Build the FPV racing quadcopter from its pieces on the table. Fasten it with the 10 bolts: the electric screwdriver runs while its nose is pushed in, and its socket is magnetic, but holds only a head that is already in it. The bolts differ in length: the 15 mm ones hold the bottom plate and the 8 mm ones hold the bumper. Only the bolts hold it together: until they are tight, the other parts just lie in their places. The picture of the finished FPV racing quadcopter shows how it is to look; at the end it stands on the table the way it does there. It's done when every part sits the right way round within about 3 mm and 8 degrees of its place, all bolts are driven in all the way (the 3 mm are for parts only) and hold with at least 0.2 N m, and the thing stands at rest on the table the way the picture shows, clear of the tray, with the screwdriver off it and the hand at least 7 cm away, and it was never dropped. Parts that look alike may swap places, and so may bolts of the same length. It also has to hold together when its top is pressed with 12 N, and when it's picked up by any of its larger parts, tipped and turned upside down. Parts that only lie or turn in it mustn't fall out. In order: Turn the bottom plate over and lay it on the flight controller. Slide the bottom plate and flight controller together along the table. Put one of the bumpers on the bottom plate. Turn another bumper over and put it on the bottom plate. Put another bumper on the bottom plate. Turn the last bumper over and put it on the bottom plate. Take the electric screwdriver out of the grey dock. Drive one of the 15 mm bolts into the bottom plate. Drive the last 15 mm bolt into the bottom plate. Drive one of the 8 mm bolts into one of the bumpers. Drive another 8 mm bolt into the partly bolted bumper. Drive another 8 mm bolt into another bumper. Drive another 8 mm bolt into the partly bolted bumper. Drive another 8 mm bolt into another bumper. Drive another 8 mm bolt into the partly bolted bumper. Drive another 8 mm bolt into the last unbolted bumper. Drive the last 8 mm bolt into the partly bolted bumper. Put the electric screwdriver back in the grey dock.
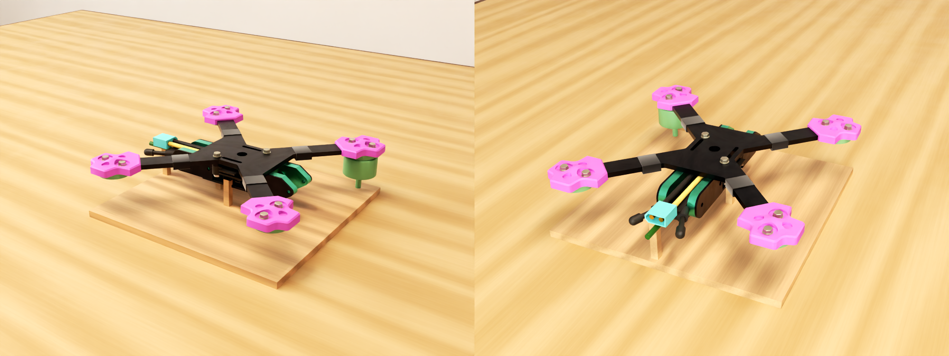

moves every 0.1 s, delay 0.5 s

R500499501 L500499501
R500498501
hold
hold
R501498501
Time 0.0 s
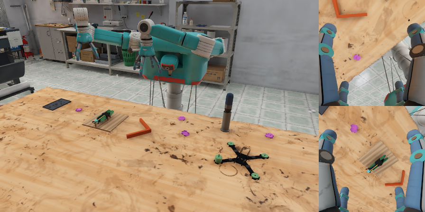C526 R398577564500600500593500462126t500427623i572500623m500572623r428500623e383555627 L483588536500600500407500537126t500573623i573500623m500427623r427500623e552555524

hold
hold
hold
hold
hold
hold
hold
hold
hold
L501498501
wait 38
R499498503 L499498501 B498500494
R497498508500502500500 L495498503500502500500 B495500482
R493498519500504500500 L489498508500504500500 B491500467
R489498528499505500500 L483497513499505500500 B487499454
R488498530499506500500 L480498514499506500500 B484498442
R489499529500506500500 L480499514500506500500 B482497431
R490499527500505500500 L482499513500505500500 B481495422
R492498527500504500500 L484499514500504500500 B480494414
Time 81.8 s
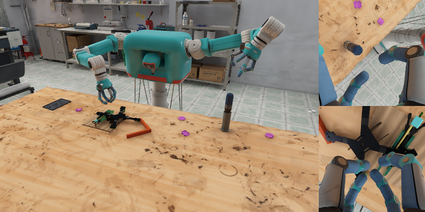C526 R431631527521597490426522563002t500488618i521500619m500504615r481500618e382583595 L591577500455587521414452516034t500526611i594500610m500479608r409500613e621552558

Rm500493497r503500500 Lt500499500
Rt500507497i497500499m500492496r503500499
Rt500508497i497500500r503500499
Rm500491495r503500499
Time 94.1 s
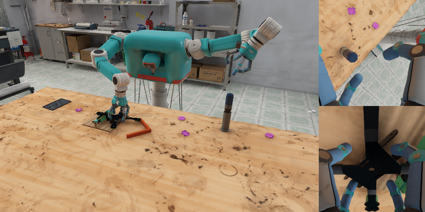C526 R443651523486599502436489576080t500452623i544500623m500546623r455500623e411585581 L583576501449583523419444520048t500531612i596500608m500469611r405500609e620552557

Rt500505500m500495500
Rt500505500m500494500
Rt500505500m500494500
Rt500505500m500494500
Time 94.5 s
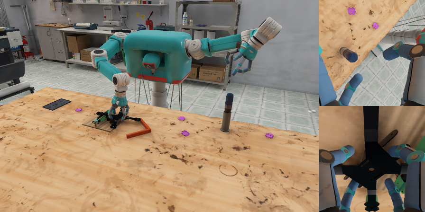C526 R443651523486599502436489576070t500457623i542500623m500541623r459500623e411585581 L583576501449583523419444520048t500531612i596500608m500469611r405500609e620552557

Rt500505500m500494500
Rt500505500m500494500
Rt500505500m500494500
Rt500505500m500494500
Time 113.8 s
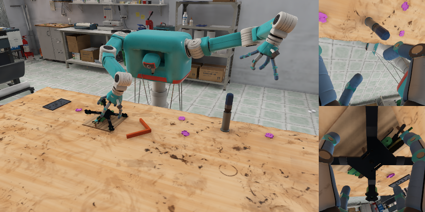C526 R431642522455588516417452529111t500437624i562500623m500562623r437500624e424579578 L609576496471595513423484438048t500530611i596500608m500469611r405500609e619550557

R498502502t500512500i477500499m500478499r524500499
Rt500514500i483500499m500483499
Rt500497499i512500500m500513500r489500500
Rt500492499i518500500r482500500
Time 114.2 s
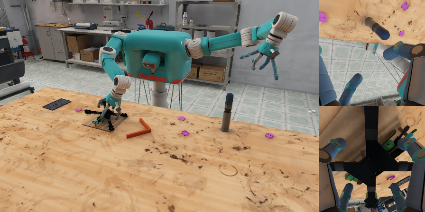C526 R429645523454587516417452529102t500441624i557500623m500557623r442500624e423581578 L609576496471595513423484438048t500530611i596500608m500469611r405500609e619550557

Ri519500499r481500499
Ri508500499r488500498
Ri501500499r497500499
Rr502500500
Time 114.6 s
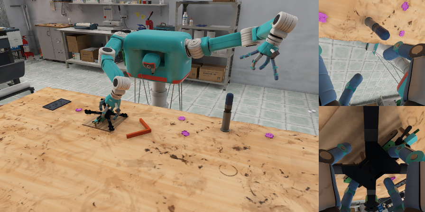C526 R428646523454587516418451529071t500453624i541500623m500537623r459500623e422582578 L609576496471595513423484438048t500530611i596500608m500469611r405500609e619550557

hold
Rt500505500i496500500m500498500r504500500
Ri494500500m500496500r505500500
Rt500504500r505500500
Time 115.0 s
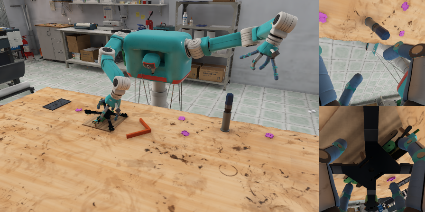C526 R428646523454587516418452529099t500444623i559500623m500556624r440500623e422582578 L609576496471595513423484438048t500530611i596500608m500469611r405500609e619550557

Ri494500500m500496500r506500500
Ri494500500m500496500r506500500
Rt500501500i494500500m500496500r505500500
Rt500502500i494500500m500496500r505500500
Rt500503500i495500500m500496500r505500500
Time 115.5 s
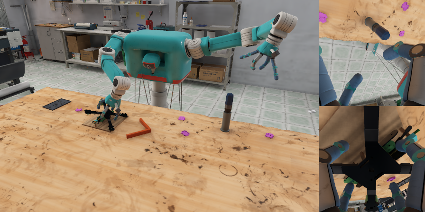C526 R428646523454587516418452529093t500448623i553500623m500555623r445500623e422582578 L609576496471595513423484438048t500530611i596500608m500469611r405500609e619550557

Rt500504500i495500500m500495500r505500500
Ri495500500m500495500r505500500
Rt500504500i495500500m500495500r505500500
Rt500504500i495500500m500495500r505500500
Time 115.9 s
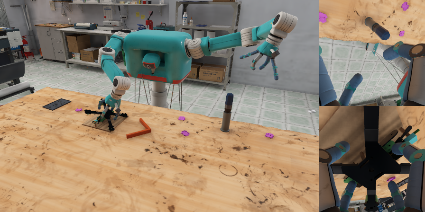C526 R428646523454587516418452529088t500449623i547500623m500550623r451500623e422582578 L609576496471595513423484438048t500530611i596500608m500469611r405500609e619550557

Rt500505500i501500500m500495500r505500500
Rt500505500i501500500m500495500r500500501
Rt500505500m500495500r499500500
Rt500505500m500495500r499500500
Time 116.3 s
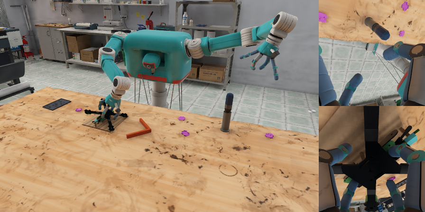C526 R428646523454587516418452529079t500452623i542500623m500545623r457500623e422582578 L609576496471595513423484438048t500530611i596500608m500469611r405500609e619550557

Rt500505500m500495500
Rt500505500m500495500
Rt500505500m500494500
Rt500506500m500494500
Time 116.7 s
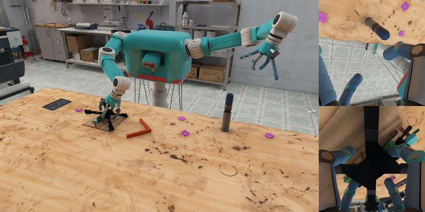C526 R428646523454587516418452529067t500459623i542500623m500539623r458500624e422582578 L609576496471595513423484438048t500530611i596500608m500469611r405500609e619550557

Rt500506500m500494500
Rt500506500m500494500
Rt500506500m500494500
Rt500506500m500494500
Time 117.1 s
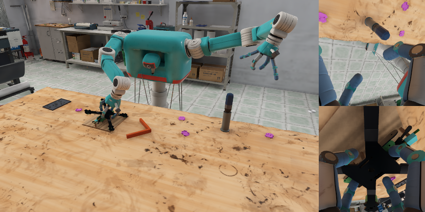C526 R428646523454587516418452529057t500464623i542500623m500535623r457500623e422582578 L609576496471595513423484438048t500530611i596500608m500469611r405500609e619550557

Rt500506500m500494500
Rt500502499m500498499r501500500
Rt500506497i492500499m500492496r508500499
Rt500511495i485500497m500485493r516500497
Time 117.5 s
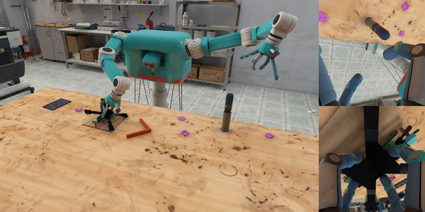C526 R428646523454587516418452529043t500471623i542500623m500528623r457500623e422582578 L609576496471595513423484438048t500530611i596500608m500469611r405500609e619550557

Rt500514494i480500496m500480491r520500495
Rm500481492r519500496
hold
hold
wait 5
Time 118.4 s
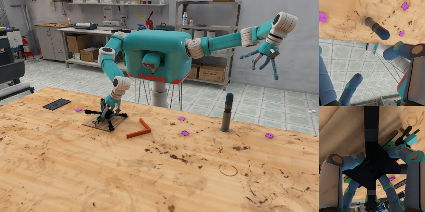C526 R428647523454587516417452529036t500475623i540500623m500524623r460500623e422582578 L609576496471595513423484438048t500530611i596500608m500469611r405500609e619550557

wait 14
R500496500
R500494500
R500491501
R500489502499500499500
R499489502498501496500
R497490503498501494500m500482493
R497492504497501492500
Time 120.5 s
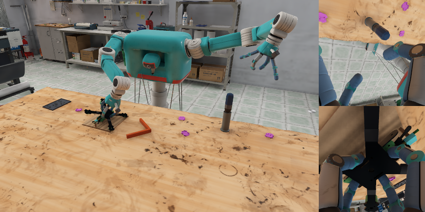C526 R428646523454587516417452529036t500475623i540500623m500524623r460500623e422582578 L609576496471595513423484438048t500530611i596500608m500469611r405500609e619550557

R497493505496501490500
R496493505496502489500m500482492
R496494505496502489500t500513495
R497494505496502490500
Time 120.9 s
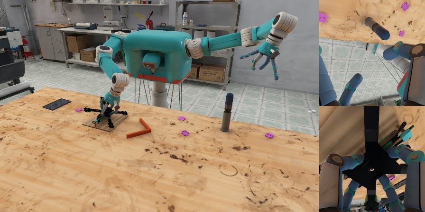C526 R427642523459590514415456531036t500475623i540500623m500524623r460500623e416579579 L609576496471595513423484438048t500530611i596500608m500469611r405500609e619550557

R497493505496502490500
R497493505496502489500
R496494505496502489500
R496494505497501490500
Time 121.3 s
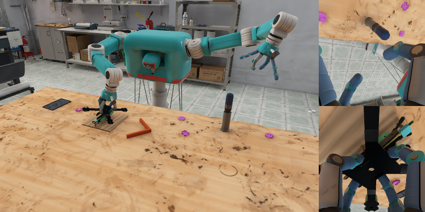C526 R426641525471595510411470534036t500475623i540500623m500524623r460500623e407577581 L609576496471595513423484438048t500530611i596500608m500469611r405500609e619550557

R497495505497501491500
R498495503498501493500
R499496502499501495500
hold
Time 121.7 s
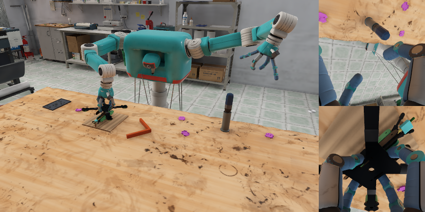C526 R425639527489599503409488539036t500475623i540500623m500524623r460500623e394577587 L609576496471595513423484438048t500530611i596500608m500469611r405500609e619550557

R500498501
hold
hold
hold
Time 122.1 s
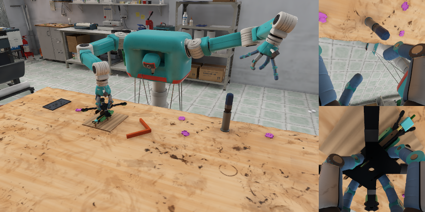C526 R424638528499600501408499540036t500475623i540500623m500524623r460500623e388578590 L608576496471595513423484438048t500530611i596500608m500469611r405500609e619550557

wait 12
R500499501499500499500
R498501502498500497500
R497504502497500495500
R496506502497500494500
R497506502498500494500
R497504501498500495500
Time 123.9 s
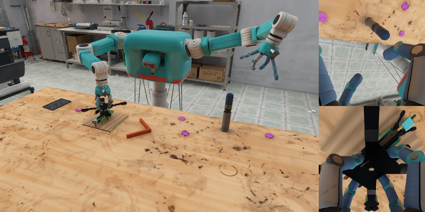C526 R424638528500600501408500540036t500475623i540500623m500524623r460500623e388578590 L609576496471595513423484438048t500530611i596500608m500469611r405500609e619550557

R499503501498500497500
R499502501t500512496
R501501501
R502500500
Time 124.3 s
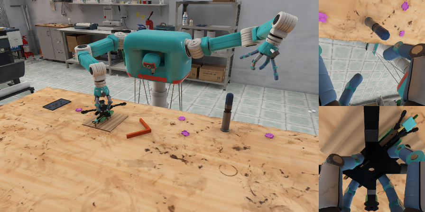C526 R423641528507600497409507540036t500475623i540500623m500524623r460500623e384581593 L609576496471595513423484438048t500530611i596500608m500469611r405500609e619550557

hold
R502498500
hold
R502498500501500501500
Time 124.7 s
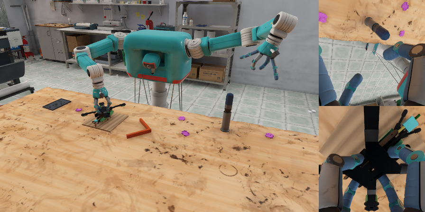C526 R422643528512599495409513540036t500475623i540500623m500524623r460500623e382583595 L609576496471595513423484438048t500530611i596500608m500469611r405500609e619550557

R502498500502500503500
R503497499502500505500
R503497499502500507500r518499496
R503497499503500507500t500512495r518499496
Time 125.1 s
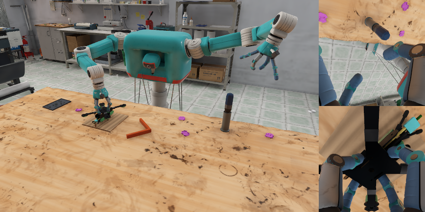C526 R423644528511599495409513540036t500475623i540500623m500524623r460500623e383583595 L609576496471595513423484438048t500530611i596500608m500469611r405500609e619550557

R502498500503500505500r518499496
R502498500502500503500r518499496
R501499500502500501500r518499496
R500499499504500499500r518499496
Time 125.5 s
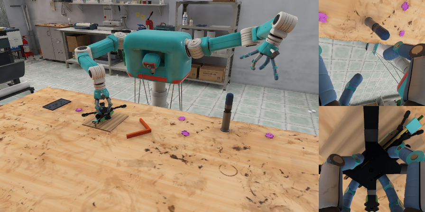C526 R424644528507600497409508540036t500475623i540500623m500524623r460500623e385583593 L609576496471595513423484438048t500530611i596500608m500469611r405500609e619550557

R499499498506500497500r518499496
R499499498506500497500r518499496
R500499500504500498500r518499496
R502498502r518499496
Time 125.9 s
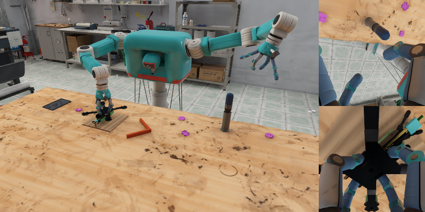C526 R424644528500600501408499540036t500475623i540500623m500524623r460500623e389581590 L609576496471595513423484438048t500530611i596500608m500469611r405500609e619550557

R502498503i481499496r518499496
R502498504r518499496
R502498503499500501500r518499496
R502497503497500502500r518499496
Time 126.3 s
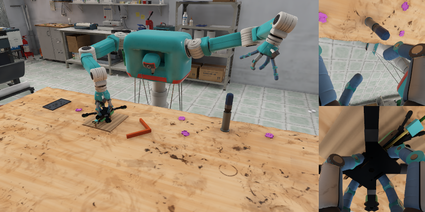C526 R424645527503600509408499540036t500475623i540500623m500524623r460500623e393582588 L609576496471595513423484438048t500530611i596500608m500469611r405500609e619550557

R502498503495500502500r518499496
R502499503495500502500r518499496
R501500502496500502500r518499496
R500500502497500501500r518499496
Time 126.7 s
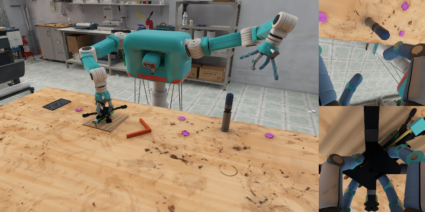C526 R424645528503599510408499540036t500475623i540500623m500524623r460500623e392582588 L609576496471595513423484438048t500530611i596500608m500469611r405500609e619550557

Rr518499496
R500498501499500500500
Rr518499496
Rr518499496
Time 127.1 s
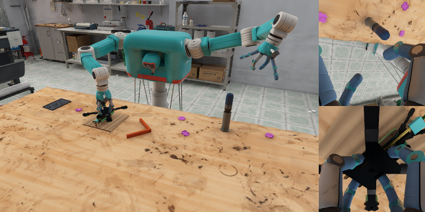C526 R425645528500600504408499540036t500475623i540500623m500524623r460500623e390582589 L609576496471595513423484438048t500530611i596500608m500469611r405500609e619550557

Rm501482492r518499496
Rm501482492r518499496
R500499501m501482492r518499496
R500501501m501482492r518499496
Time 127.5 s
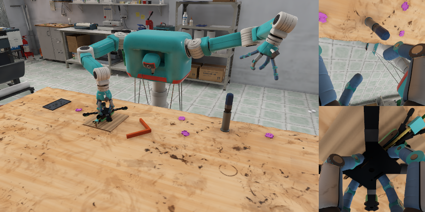C526 R425645528499600500408499540036t500475623i540500623m500524623r460500623e389582590 L609576496471595513423484438048t500530611i596500608m500469611r405500609e619550557

R500502501m501482492r518499496
R500502500m501482492r518499496
R500501501m501482492r518499496
R500499501m501482492r518499496
Rm501482492r518499496
Ri481499496m501482492r518499496
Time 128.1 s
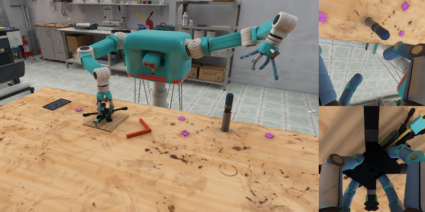C526 R425646529499600500408499540036t500475623i540500623m500524623r460500623e388582590 L609576496471595513423484438048t500530611i596500608m500469611r405500609e619550557

Ri481499496m501482492r518499496
Ri481499496m501482492r518499496
Ri481499496m501482492r518499496
R500499501t500506498i490500499m500490497r509500499
Rt500501500i499500500m500499500r501500500
Rt500499500i501500500m500501500r499500500
Rt500497500i503500500m500503500r498500500
Rt500496499i504500500m500503499r497500499
Rt500488500i509500501m500512500r492500500
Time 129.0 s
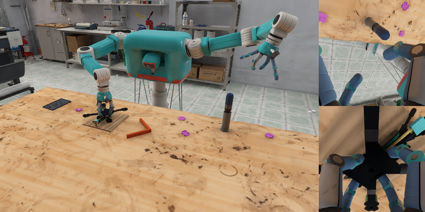C526 R425647528499600500408499540036t500475623i540500623m500524623r460500623e389583590 L609576496471595513423484438048t500530611i596500608m500469611r405500609e619550557

Rt500481500i519500500m500521500r485500500
Ri521500500m500519500r489500500
Ri520500499r496500500
Ri513500498r502500500
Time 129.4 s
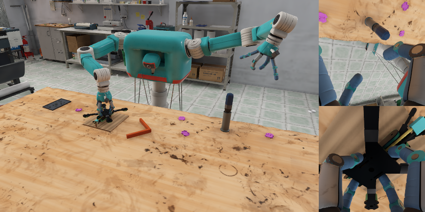C526 R425647529499600500408499540040t500472623i541500622m500526624r458500623e389583590 L609576496471595513423484438048t500530611i596500608m500469611r405500609e619550557

Rr505500500
Ri498500500r506500500
R501497500i490500501
R501494500i487500502
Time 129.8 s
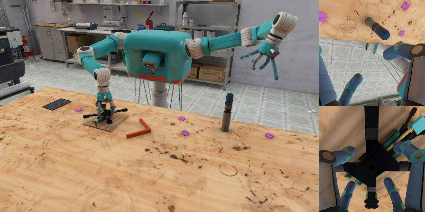C526 R425647529499600500408499540073t500456623i555500623m500542624r446500623e389583590 L609576496471595513423484438048t500530611i596500608m500469611r405500609e619550557

R500491500t500505500i491500501m500492500r507500500
R500491501t500507500i487500501m500488500r512500500
R500493501t500507500i488500500m500488500r512500500
Rt500507500i488500500m500488500r512500500
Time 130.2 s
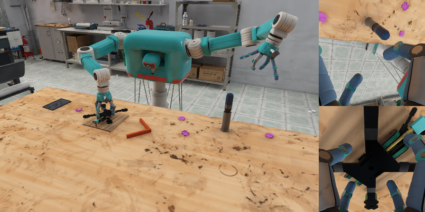C526 R425647529499600500408499540081t500453623i565500622m500547623r450500623e389583590 L609576496471595513423484438048t500530611i596500608m500469611r405500609e619550557

R501498500t500512500i489500500m500495500r505500500
R501500501i488500500m500494500r505500500
R501501501t500505500i488500500r505500500
R500502500t500502499i497500499m500495499r505500499
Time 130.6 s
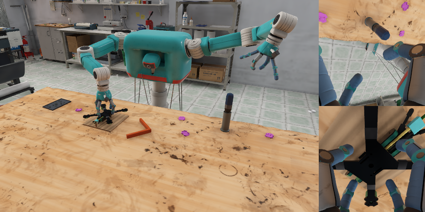C526 R425645528499600500408499540073t500456623i553500623m500542623r456500623e388582590 L609576496471595513423484438048t500530611i596500608m500469611r405500609e619550557

R500502500t500507498i492500498m500489497r512500497
R500501501t500512497i487500496m500484495r517500495
Rt500513496i485500495m500483494r517500494
R500500501t500495501i500500501m500507502r493500502
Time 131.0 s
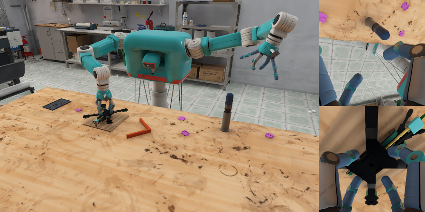C526 R425645528499600500408499540051t500468623i539500623m500533623r466500623e389582590 L609576496471595513423484438048t500530611i596500608m500469611r405500609e619550557

R500496501t500483503i513500503m500520504r480500504
R500491501t500472502i523500503m500529504r471500504
R500484500t500477501i524500502m500527501r470500501
R500477500t500486500i516500500m500518500r482500500
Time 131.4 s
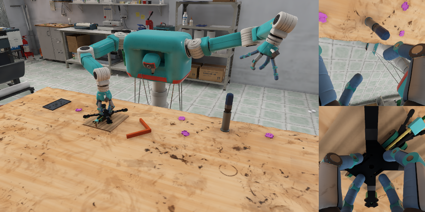C526 R425646528499600500408499540034t500475622i530500622m500523621r477500621e389582590 L609576496471595513423484438048t500530611i596500608m500469611r405500609e619550557

R499476500m500509500r491500500
R499482501t500499500i503500500
R500488501m500501500
hold
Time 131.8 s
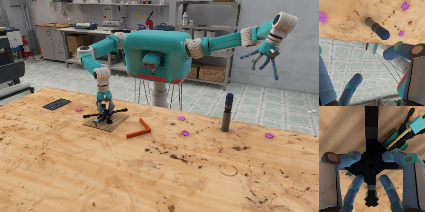C526 R425644529499600500408499540064t500459623i538500623m500537623r463500623e388581590 L609576496471595513423484438048t500530611i596500608m500469611r405500609e619550557

hold
Rr501500500
hold
hold
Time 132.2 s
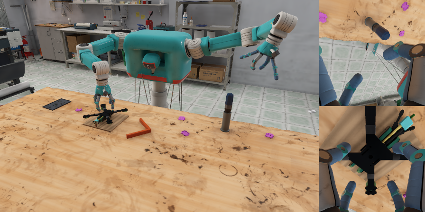C526 R424637528499600500408499540085t500450623i549500623m500549623r450500623e388578590 L609576496471595513423484438048t500530611i596500608m500469611r405500609e619550557

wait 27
Rt500499500i501500500m500501500r499500500
Rt500494501i508500500m500506501r489500500
Rt500486502i527500497m500514502r477500498
Rt500483501i539500490m500519500r468500494
Rt500485500i536500487m500517499r465500486
Rt500489498i520500490r476500488
Ri510500492r485500490
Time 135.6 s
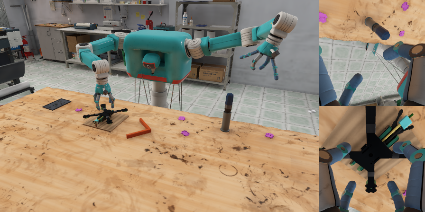C526 R424636528499600500408499540086t500450623i550500623m500550623r450500623e387577590 L609576496471595513423484438048t500530611i596500608m500469611r405500609e619550557

Ri505500495
Rr497500498
Rr498500499
Rt500505500m500496500r499500499
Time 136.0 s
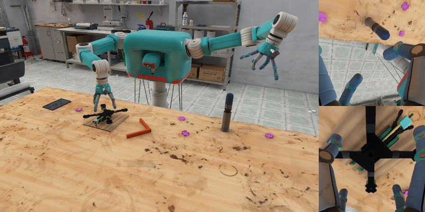C526 R424636528499600500408499540121t500433625i585500617m500567624r420500619e387577590 L609576496471595513423484438048t500530611i596500608m500469611r405500609e619550557

R500503500t500513500i501500500m500488500
R501508501
R502511501t500510499m500490499
R502510500500500499500t500507500m500490500
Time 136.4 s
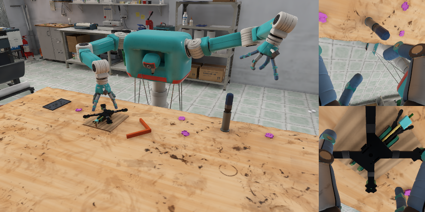C526 R424636528499600500408499540126t500427623i595500609m500572623r405500609e387577590 L609576496471595513423484438048t500530611i596500608m500469611r405500609e619550557

R501506500t500505500m500489500
Rt500505500m500488500
Rt500505500m500489500
Rt500507500m500489500
